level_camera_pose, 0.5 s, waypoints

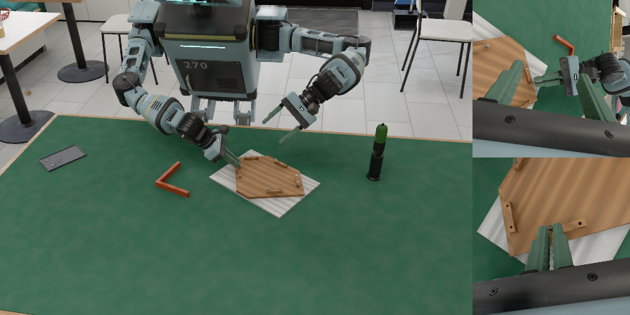R -34 941 1276, 68 73 2, -4 7 -100, 6. L 89 768 1199, -76 61 -20, -64 -67 38, 69. Base. Camera 1752, -2 59 81, 100 4 0
R491735569568573502496507400006 L522692550424561480436433538069 B500500500

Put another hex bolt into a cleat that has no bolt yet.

R491737569568573502495507400000
